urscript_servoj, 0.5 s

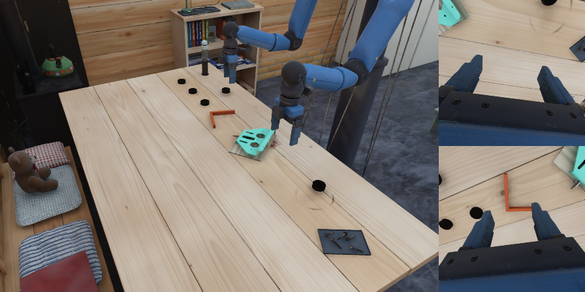R joints 12 6 104 0 -110 -1, 458 -294 214, 0 1 -100, 18 98 0, 64. L joints 5 22 88 0 -110 -5, 560 255 251, 1 0 -100, 0 100 0, 94. Torso joints 819. Base. Camera 1210 965 891, -39 -70 -60, -88 48 1
servoj([0.2049, 0.1037, 1.8074, 0.0050, -1.9149, -0.0211]) # right
rq_move(81) # right
servoj([0.0810, 0.3836, 1.5377, 0.0005, -1.9216, -0.0808]) # left
rq_move(0) # left
set_torso([0.819])
set_base([0.000, 0.000, 0.0000])

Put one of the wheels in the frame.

servoj([0.4588, 0.0406, 1.7087, -0.0033, -1.7515, -0.0029]) # right
